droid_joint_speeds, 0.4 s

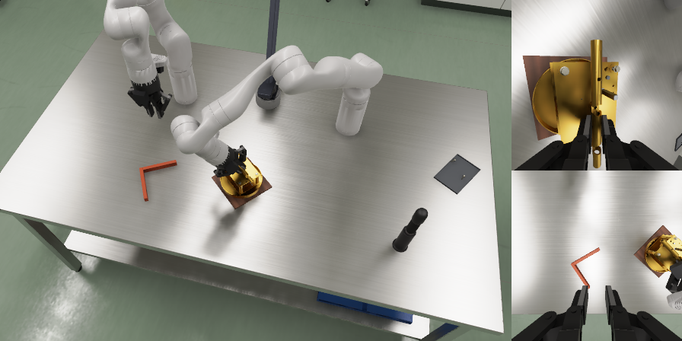R joints -41 16 -65 99 15 75 152, 400 -260 301, 0 0 -100, 0 100 0, 22. L joints 33 58 -22 59 15 95 79, 418 2 117, -35 32 -88, -66 59 47, 11. Camera 1139 258 1235, -54 -15 -83, -25 97 -1

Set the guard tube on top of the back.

[0.00, 0.00, 0.00, 0.00, 0.00, 0.00, 0.00, 0.74, 0.00, 0.00, 0.00, 0.00, 0.00, 0.01, 0.00, 0.69]
